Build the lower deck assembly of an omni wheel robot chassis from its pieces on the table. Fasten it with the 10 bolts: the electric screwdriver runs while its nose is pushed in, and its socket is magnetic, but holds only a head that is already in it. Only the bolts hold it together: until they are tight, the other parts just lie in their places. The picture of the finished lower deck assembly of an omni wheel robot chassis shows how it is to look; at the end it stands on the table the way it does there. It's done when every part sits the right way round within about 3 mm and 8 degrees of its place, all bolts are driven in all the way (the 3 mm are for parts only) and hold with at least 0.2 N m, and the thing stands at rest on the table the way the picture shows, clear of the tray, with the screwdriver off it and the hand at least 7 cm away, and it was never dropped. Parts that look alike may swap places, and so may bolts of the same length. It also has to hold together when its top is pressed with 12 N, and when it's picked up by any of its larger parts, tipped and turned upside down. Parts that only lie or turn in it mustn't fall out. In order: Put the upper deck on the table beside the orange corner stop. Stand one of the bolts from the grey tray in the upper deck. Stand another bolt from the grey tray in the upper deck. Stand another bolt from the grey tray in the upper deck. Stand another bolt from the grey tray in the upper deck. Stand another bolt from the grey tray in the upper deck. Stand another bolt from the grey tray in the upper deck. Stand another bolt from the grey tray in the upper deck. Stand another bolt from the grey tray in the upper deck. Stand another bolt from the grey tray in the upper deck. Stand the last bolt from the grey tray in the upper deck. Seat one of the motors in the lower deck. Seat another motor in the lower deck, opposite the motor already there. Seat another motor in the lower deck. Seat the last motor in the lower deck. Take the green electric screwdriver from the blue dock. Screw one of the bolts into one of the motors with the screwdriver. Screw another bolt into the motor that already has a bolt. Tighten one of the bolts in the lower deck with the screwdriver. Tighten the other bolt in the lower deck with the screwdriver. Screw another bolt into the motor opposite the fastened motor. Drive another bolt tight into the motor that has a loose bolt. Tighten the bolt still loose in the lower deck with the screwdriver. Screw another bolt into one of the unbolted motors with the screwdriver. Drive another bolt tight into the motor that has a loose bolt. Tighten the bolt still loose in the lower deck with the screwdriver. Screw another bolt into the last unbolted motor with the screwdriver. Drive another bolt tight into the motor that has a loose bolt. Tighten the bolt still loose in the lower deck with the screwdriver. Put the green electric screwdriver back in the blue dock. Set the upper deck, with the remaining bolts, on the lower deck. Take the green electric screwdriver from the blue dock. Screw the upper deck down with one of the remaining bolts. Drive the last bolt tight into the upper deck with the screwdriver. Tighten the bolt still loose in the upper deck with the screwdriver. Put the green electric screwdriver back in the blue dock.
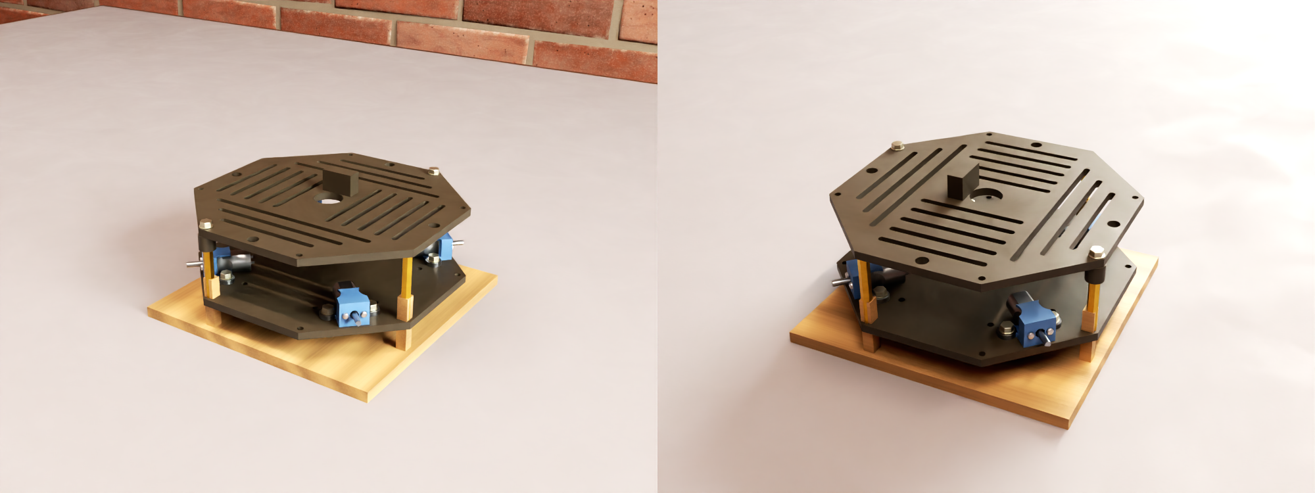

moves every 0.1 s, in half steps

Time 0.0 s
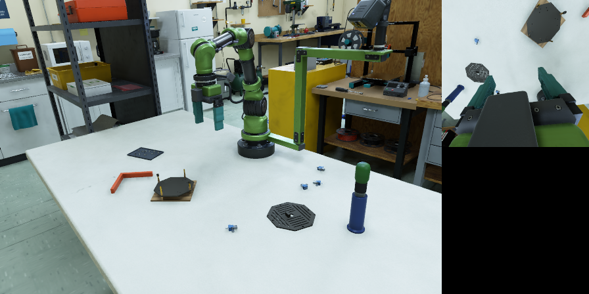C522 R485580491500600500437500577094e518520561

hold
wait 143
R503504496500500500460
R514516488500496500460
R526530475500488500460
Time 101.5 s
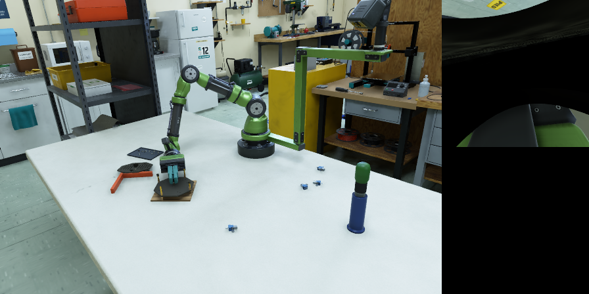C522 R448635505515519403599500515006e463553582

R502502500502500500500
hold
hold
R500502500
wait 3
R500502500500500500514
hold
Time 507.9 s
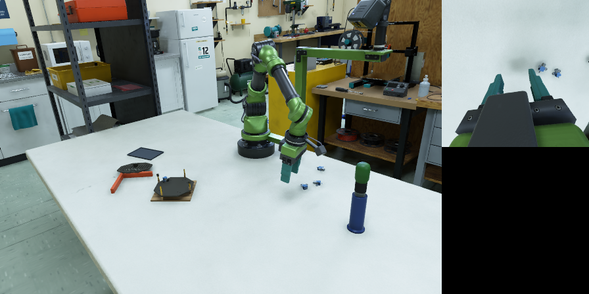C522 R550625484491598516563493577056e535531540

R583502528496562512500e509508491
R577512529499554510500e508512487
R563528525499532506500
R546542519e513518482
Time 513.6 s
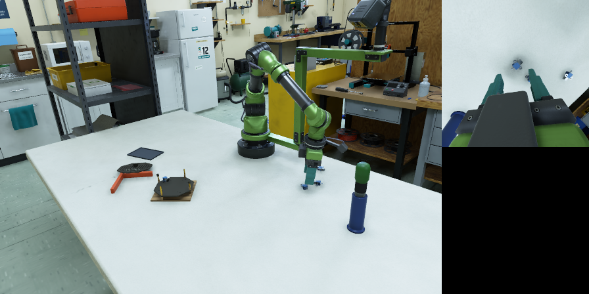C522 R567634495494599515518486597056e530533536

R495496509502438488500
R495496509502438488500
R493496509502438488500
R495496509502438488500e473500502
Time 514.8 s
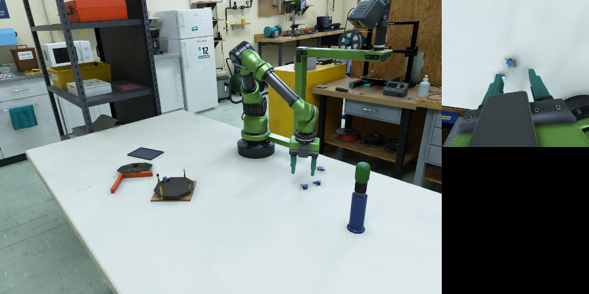C522 R564632502502599511403499526056e516532540

R493500509497438490500
R495504507497436490500
R495508507497440492500
R497512504497450494500
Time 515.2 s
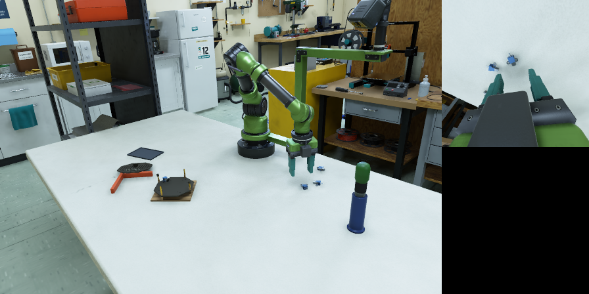C522 R562633503504599510402506481056e511533540

R500514502497462494500
R500510500499480496500
R500504500500494500500
R500500500
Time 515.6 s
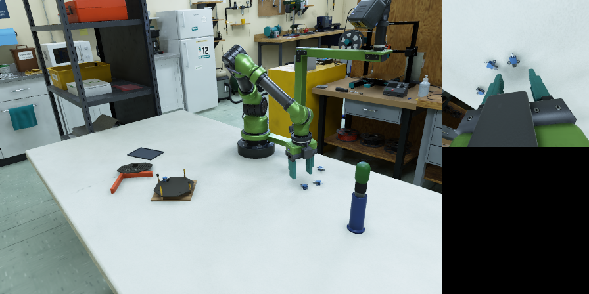C522 R563635503504599509406507468056e510534539

hold
hold
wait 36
R500508500500500500465
R502526502
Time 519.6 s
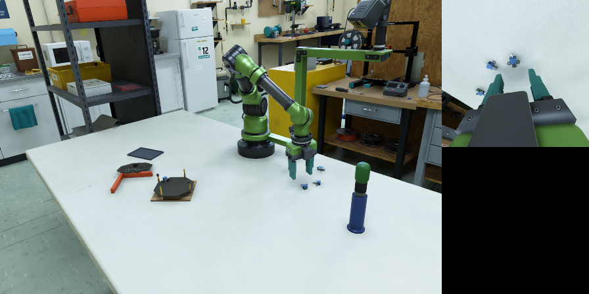C522 R562636503504599509405507468056e510535539

R501536504500498500500
R502536502e497520479
R502524502
R502512502
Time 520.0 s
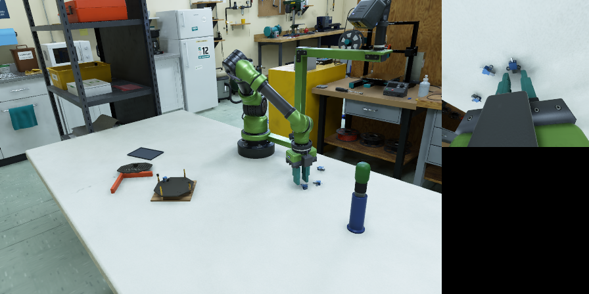C522 R563642504504599510406507467025e510538535

hold
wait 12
R500502500
R502512500e506502497
R502518502
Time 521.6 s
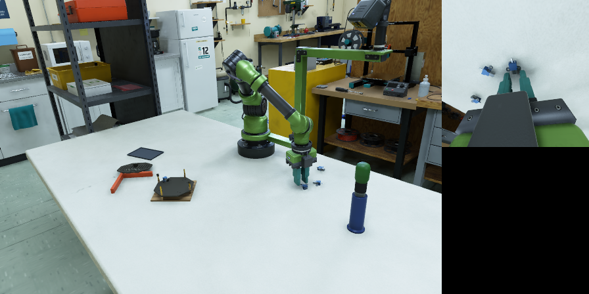C522 R563644504504599509406507467021e511538534

R500512502e508500497
R500504500
hold
hold
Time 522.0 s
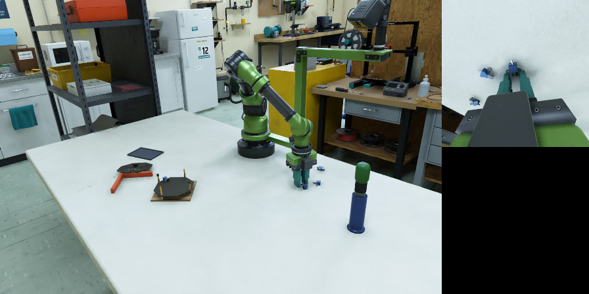C522 R563645504504599509406507467021e512539534

hold
hold
hold
hold
hold
R500500500500500500479
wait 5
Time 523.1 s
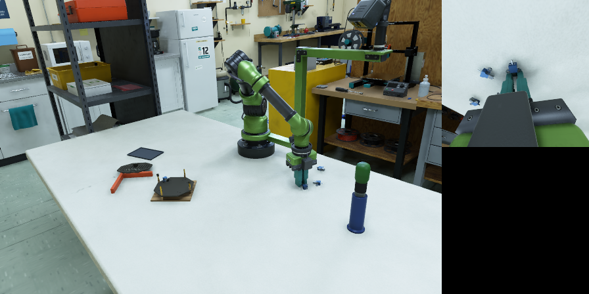C522 R563645504504599509406507467011e512539534

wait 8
R500496500
R498476500500502500500
R494452497500508500500
R487430492500528502500
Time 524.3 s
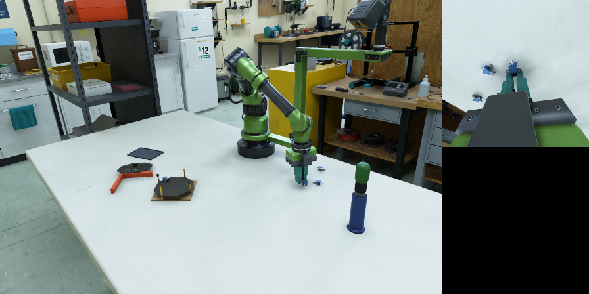C522 R563640504505599509405507470011e511536537

R476420484499550506500
R451438473499562506500
R431464460497564506500
R417484456497562506500
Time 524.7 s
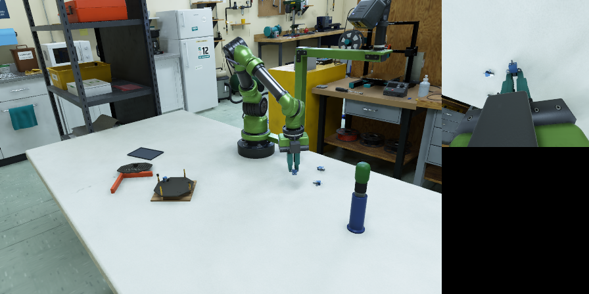C522 R553627498504600506401503511011e511528547

R411494457497562504500
R408500463497564504500e476502511
R406500467497564504500
R405502474497562504500
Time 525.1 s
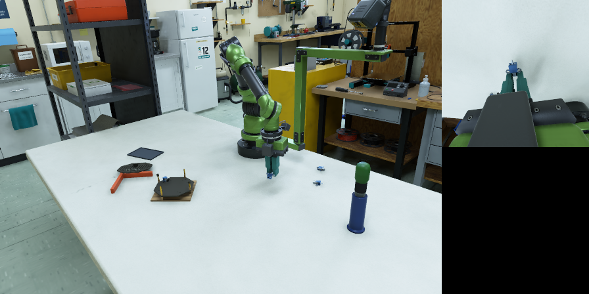C522 R533626491504600503417501555011e506528550

R402502480495562503500
R403502486496562501500
R402500492498562502500
R402500494498562502500
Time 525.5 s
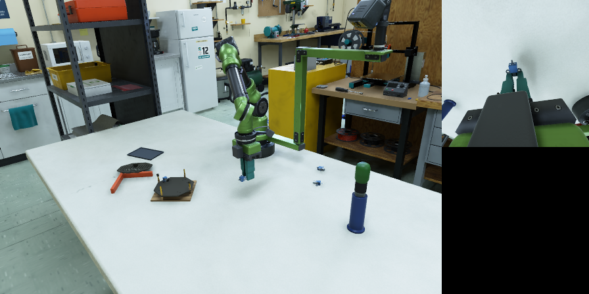C522 R512627488503600499451502587011e503527553

R402500496496564499500
R401500502496564499500
R402500508496562499500
R403500515496562499500e475504517
